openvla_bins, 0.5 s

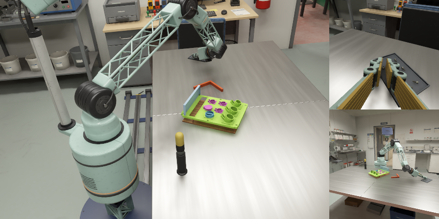R 230 -402 2159, -34 -6 94, 92 -23 32, 11. Base. Camera 1708, -9 -82 -57

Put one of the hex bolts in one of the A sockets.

128 127 127 128 128 128 0 128 128 128
